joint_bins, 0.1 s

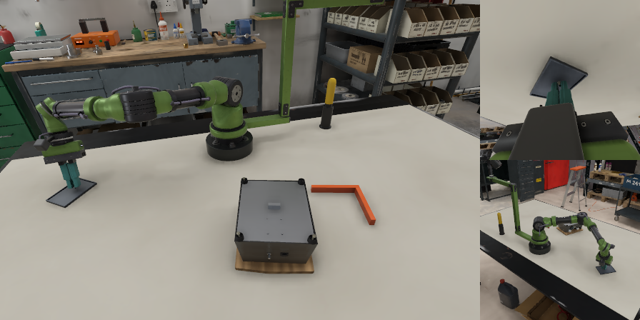R joints 47 79 -79 82 54 118 8, 106 -498 26, 37 3 -93, -9 100 -1, 6. Camera 825 -128 505, -82 16 -56, 22 97 -4

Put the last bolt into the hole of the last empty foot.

128 129 128 128 130 127 129 55
